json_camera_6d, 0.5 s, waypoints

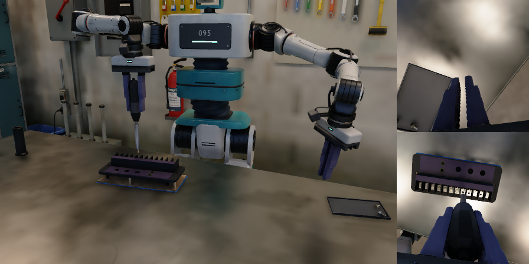R -206 -82 1129, 1 95 30, -97 -7 24, 33. L 373 122 1010, -6 88 48, -36 -47 81, 9. Base. Camera 495, 0 -96 -29
{"right": {"position": [-0.206, -0.082, 1.129], "rotation": [-0.252, 0.290, -0.923, -0.968, -0.070, 0.242], "gripper": 0.033}, "left": {"position": [0.373, 0.122, 1.010], "rotation": [-0.931, 0.125, -0.342, -0.360, -0.465, 0.809], "gripper": 0.009}, "base": [0.000, 0.000, 0.000]}

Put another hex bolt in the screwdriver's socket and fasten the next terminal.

{"right": {"position": [-0.206, -0.083, 1.129], "rotation": [-0.252, 0.289, -0.923, -0.968, -0.070, 0.242], "gripper": 0.000}, "left": {"position": [0.520, 0.161, 0.969], "rotation": [-0.741, 0.343, -0.577, -0.639, -0.093, 0.764], "gripper": 0.010}, "base": [0.000, 0.000, 0.000]}
